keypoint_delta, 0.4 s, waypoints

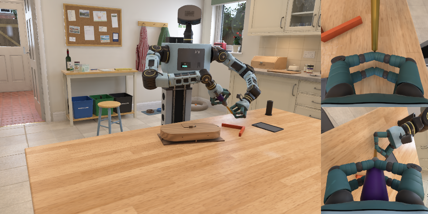R 386 333 1464, 61 73 32, 79 -60 -13, 0, tips 19 -8 105, 19 7 104, -19 13 108, -19 -13 108. L 470 441 1508, -62 71 -33, -48 0 88, 0, tips 19 4 108, 19 -4 108, -19 -5 108, -19 5 108. Base. Camera 1228, 1 25 97, 100 -2 0

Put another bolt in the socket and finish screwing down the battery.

R501500498500498503500499502t500505496i500492493m500485487r500516487 L500500500t500492493i500513488m500513489r500487489 B500500500
